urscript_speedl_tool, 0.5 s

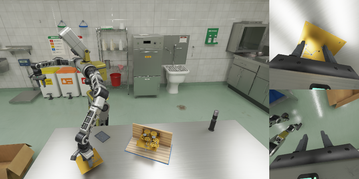R -942 603 1309, 0 100 0, -100 0 8, 45. L -311 834 621, 0 100 -1, -77 0 64, 61. Base. Camera 1650, 0 44 90, 100 0 0

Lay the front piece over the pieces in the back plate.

speedl(in_tool([0.000, 0.000, 0.000, 0.00, 0.00, 0.00]), a=5) # right
rq_move(150) # right
speedl(in_tool([0.000, 0.000, -0.011, 0.00, 0.00, 0.00]), a=5) # left
rq_move(136) # left
set_base([0.000, 0.000, 0.000])
